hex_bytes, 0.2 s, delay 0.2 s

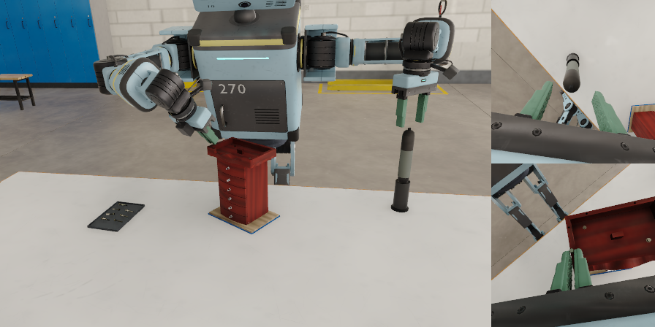R -105 351 1025, 43 77 47, 74 -1 -67, 6. L 418 313 1006, 0 100 0, -88 0 -48, 62. Base. Camera 575, -1 38 92, 100 4 0

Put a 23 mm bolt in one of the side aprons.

8127FB7E5800800800D5580080080080080080070A800800800
